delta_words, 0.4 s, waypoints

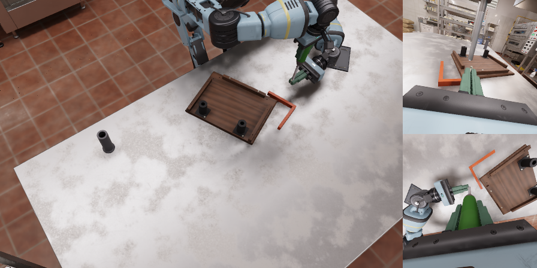R 374 938 853, -4 100 5, -82 0 -58, 33. L 383 1117 866, -82 6 -58, -58 0 82, 2. Base. Camera 1961, 1 88 48, 100 -1 0

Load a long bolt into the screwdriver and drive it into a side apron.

R right 1 down 6 away 6 close 33 L right 0 close 2 B500500500
